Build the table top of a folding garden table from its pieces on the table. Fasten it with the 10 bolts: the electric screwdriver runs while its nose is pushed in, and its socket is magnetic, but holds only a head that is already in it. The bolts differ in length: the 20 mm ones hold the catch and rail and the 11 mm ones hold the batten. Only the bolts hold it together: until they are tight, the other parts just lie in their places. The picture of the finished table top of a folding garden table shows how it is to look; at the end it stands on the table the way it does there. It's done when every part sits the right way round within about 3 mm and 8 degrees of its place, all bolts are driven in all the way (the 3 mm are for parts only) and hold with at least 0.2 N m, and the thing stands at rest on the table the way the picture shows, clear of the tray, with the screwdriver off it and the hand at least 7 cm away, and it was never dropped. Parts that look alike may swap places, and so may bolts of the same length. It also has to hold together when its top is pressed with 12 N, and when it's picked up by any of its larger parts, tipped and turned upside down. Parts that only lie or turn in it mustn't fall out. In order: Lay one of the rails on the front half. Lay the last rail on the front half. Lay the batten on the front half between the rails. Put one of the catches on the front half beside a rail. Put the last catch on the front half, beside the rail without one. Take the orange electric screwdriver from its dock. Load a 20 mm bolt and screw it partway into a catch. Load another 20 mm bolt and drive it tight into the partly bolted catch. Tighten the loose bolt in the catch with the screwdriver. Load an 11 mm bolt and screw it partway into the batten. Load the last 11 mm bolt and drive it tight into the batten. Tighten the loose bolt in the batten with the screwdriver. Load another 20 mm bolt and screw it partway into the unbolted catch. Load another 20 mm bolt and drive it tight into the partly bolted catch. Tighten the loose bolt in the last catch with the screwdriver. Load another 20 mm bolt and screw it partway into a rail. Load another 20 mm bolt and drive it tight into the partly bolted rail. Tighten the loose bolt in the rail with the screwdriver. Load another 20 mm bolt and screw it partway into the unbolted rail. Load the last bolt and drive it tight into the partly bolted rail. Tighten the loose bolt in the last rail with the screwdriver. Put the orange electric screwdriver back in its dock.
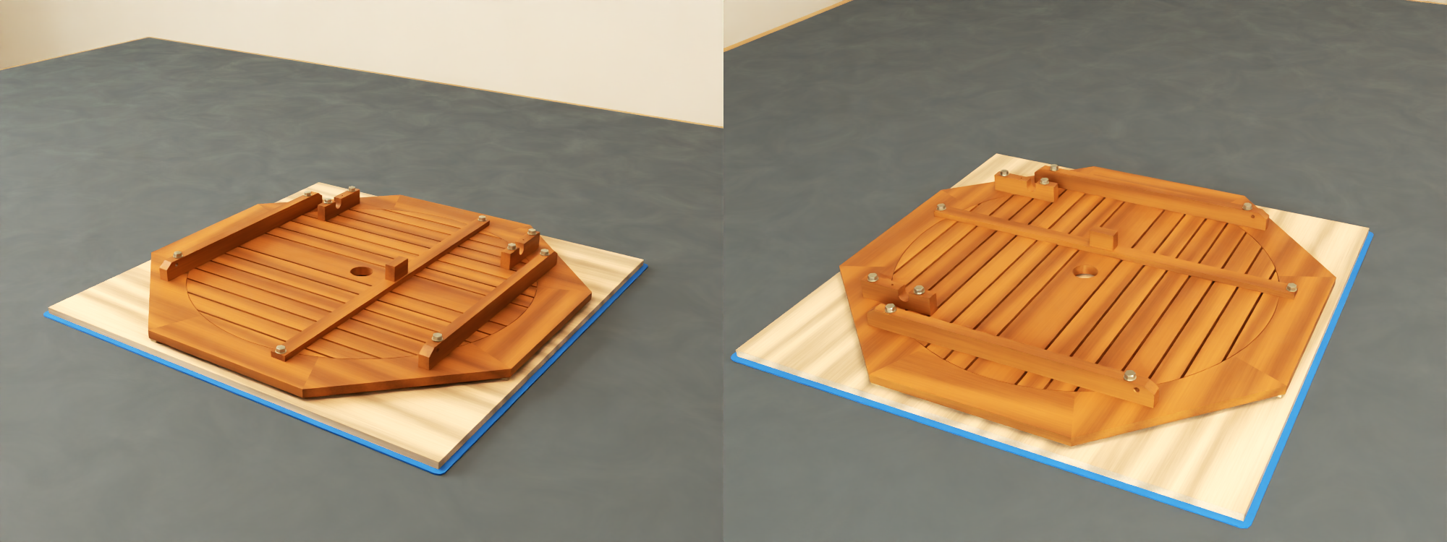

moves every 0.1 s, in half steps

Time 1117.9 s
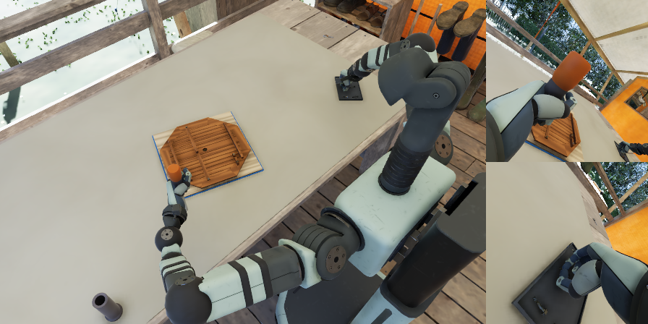C551 R593748544500600500490500600000t515533590i516544592m505536559r492534552e615652471 L452700402568495573573500432000t529447587i517469558m505470558r492472552e465665303

Rm500500497r500500498
Rr500500498
Rm500500498r500501498
Rm500501498
hold
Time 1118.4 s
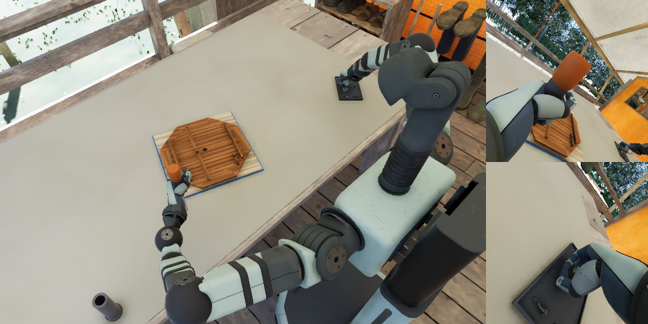C551 R593748544500600500490500600000t515533590i516544592m505537555r492535549e615652471 L452700402568495573573500432000t529447587i517469558m505470558r492472552e465665303

Ri500496498r500501499e478498499
hold
hold
hold
hold
